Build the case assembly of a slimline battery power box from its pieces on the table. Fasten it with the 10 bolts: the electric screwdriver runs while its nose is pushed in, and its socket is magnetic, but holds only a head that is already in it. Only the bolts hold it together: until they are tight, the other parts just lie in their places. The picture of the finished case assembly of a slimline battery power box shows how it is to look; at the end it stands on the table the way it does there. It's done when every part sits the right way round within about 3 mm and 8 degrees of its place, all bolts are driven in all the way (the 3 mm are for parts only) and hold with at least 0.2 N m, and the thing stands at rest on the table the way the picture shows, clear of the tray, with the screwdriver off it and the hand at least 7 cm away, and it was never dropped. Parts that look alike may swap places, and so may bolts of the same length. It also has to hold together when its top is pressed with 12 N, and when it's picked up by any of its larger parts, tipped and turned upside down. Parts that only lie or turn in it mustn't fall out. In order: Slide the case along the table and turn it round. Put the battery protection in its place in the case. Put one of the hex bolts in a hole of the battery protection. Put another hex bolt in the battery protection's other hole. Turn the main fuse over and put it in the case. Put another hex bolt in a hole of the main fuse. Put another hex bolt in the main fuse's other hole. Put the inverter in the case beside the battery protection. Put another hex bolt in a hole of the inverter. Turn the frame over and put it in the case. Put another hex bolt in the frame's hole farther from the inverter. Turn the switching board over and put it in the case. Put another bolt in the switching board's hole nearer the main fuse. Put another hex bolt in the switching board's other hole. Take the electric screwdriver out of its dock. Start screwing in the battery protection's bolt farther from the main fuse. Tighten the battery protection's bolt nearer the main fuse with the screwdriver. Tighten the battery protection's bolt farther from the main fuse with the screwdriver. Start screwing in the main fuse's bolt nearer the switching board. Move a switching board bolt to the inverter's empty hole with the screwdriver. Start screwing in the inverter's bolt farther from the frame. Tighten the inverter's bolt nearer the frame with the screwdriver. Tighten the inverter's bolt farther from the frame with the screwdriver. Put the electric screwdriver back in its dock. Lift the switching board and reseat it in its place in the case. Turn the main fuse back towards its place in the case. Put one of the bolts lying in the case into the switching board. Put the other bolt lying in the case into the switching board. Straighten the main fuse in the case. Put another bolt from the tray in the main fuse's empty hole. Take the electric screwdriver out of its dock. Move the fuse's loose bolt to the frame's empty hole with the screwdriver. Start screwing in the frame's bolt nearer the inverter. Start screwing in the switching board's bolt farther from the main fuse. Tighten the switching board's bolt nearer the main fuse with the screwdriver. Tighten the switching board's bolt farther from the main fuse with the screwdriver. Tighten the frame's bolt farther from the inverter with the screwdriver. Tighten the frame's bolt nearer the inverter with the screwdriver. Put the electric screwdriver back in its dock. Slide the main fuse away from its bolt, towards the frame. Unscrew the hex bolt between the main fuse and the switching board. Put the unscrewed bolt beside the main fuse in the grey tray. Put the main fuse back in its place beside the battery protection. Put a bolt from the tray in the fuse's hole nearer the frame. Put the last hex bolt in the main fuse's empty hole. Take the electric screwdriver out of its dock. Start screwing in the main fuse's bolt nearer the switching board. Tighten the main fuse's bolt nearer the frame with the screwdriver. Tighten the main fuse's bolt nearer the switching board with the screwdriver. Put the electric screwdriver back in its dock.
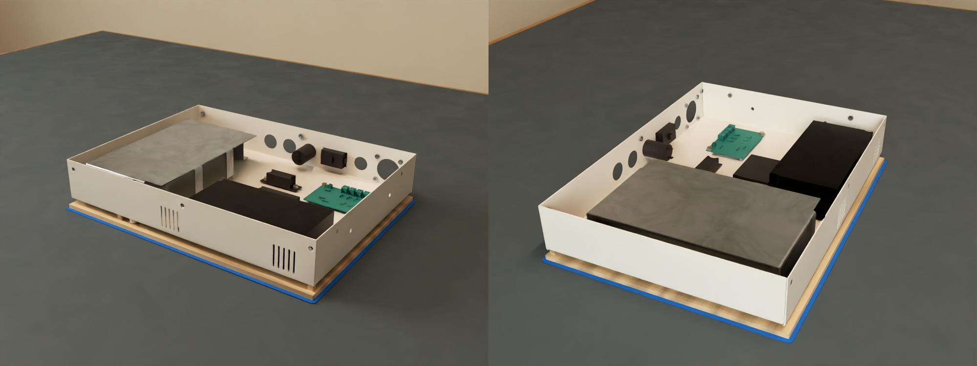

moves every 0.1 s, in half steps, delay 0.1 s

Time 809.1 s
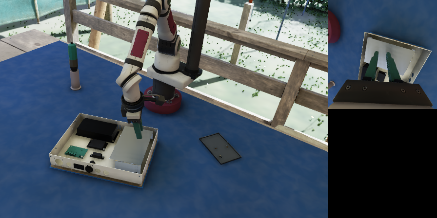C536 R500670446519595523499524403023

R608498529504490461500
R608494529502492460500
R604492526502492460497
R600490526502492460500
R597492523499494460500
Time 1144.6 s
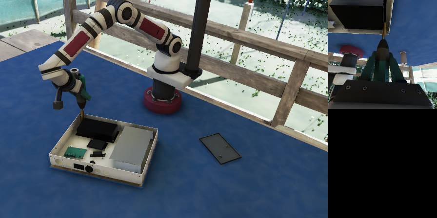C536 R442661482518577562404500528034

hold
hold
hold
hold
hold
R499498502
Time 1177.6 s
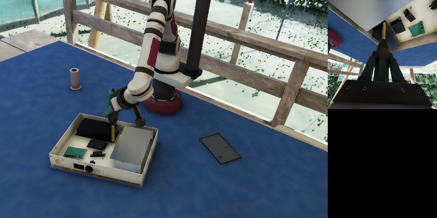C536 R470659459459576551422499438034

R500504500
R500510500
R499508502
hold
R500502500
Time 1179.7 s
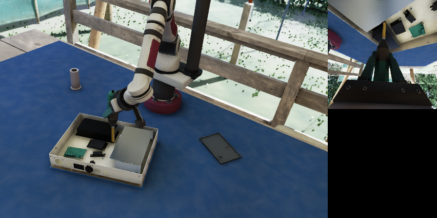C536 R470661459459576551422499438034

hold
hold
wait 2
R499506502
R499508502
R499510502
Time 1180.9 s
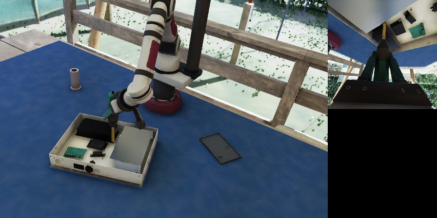C536 R470662459459576551422499438034

hold
R498508503
hold
hold
hold
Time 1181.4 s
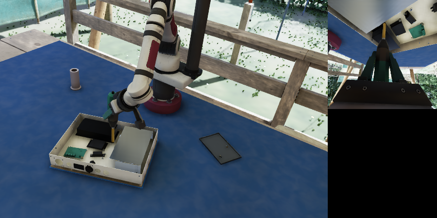C536 R470662459459576550422499438034

hold
hold
hold
R499506502
hold
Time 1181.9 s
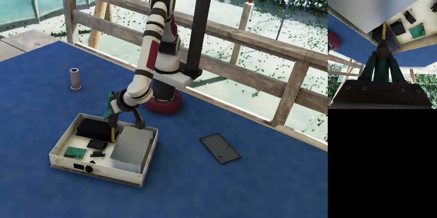C536 R470662459459576550422499438034

R499508502
hold
hold
hold
hold
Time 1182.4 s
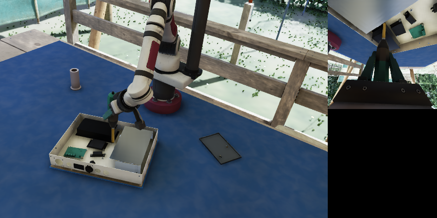C536 R470662459459576551422499438034

hold
hold
hold
R499508502
hold
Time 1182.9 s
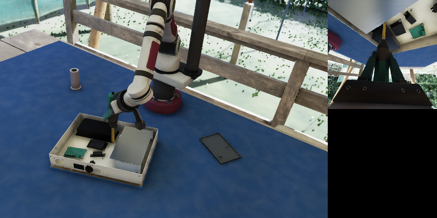C536 R470662459459576551422499438034

hold
hold
hold
hold
hold
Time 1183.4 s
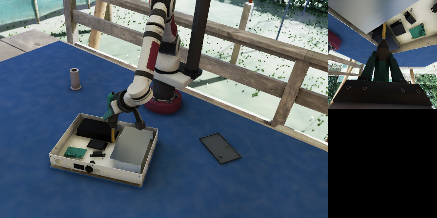C536 R470663459459576551422499438034

R498508503
hold
hold
hold
hold
hold
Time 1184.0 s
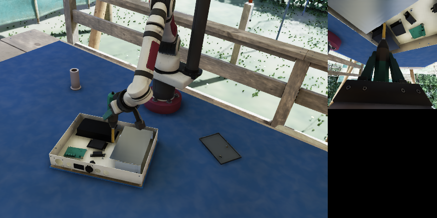C536 R470663459459576550422499438034

hold
hold
hold
R499500502
R499484502
R499468502
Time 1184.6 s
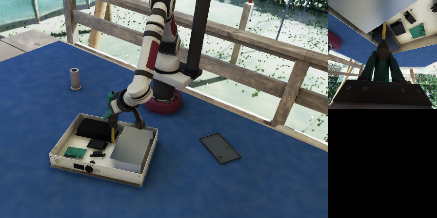C536 R470662459459576551422499438034

R499452502
R494448501502502501500
R489456505502508501500
R473468513502520504500
R456480523500536503500
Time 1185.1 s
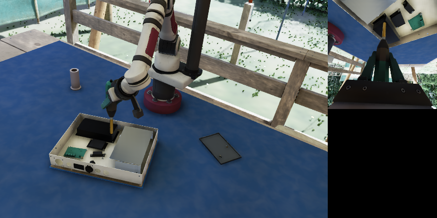C536 R468651460461576552419499441034

R441488534502550501500
R434492543502558501500
R435494549500562503500
R438498551500562503500
R445500552502558501500
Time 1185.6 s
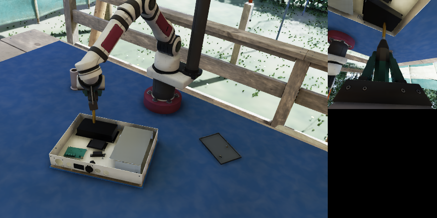C536 R452648471492576565401499489033

R453500548500552500500
R465506539500540500500
R476520527500524500500
R487522515500512500500
R495516504
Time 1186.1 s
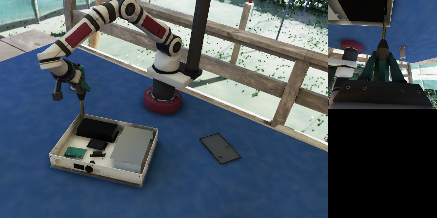C536 R442651482517576563404500527034

R501516498
R504522498
R503526500
R501524498
R500518500
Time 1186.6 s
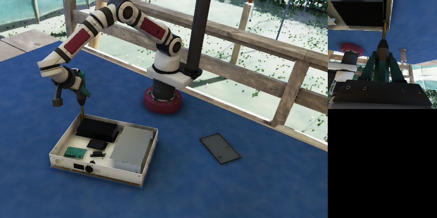C536 R442658482518576563404499528034

R500508500
hold
hold
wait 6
R500500500
R498502499
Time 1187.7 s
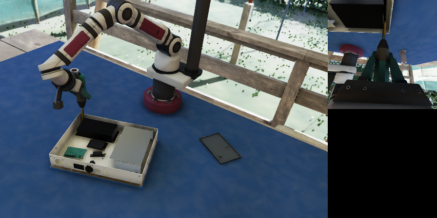C536 R442659482518576563404500527034

R498504499
R498506499
R501506498
R500510500
R500510500
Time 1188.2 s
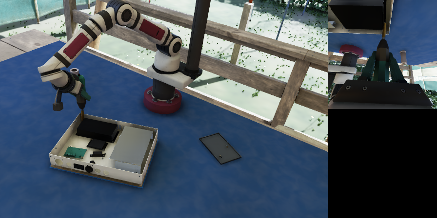C536 R442661482518575563404499528034

R500510500
R499510502499500502500
R499510502
hold
hold
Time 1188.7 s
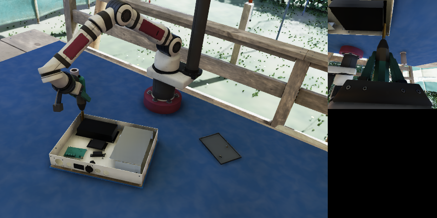C536 R442662481518576562404500528034

R499506502
hold
R499506502
hold
R499508502
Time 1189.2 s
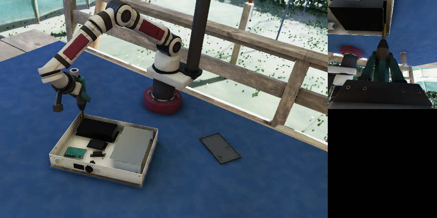C536 R442662481518576562404500528034

hold
hold
R499508502
hold
hold
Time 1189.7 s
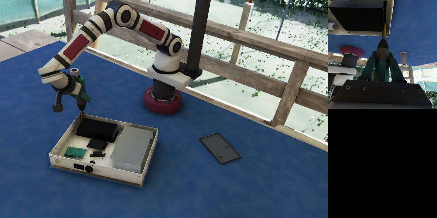C536 R442662481518576563404500528034

R499508502
hold
hold
hold
hold
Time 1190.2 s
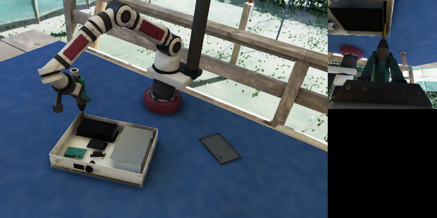C536 R442662481518576563404500528034

R500508503
hold
hold
hold
hold
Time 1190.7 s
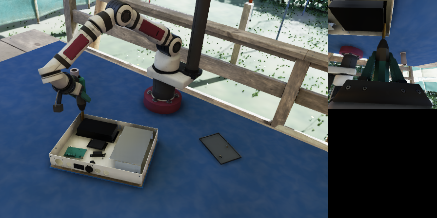C536 R442663481518576562404500528034

hold
hold
hold
hold
hold
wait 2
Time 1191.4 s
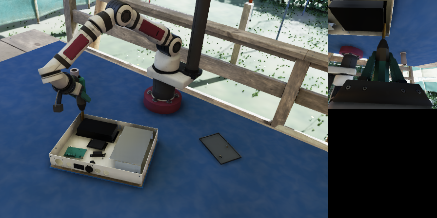C536 R442663481518576562404500528034

hold
hold
hold
hold
hold
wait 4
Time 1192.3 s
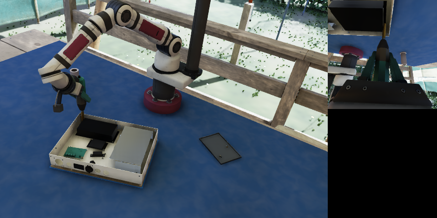C536 R442663481518576562404500528034

hold
hold
hold
hold
hold
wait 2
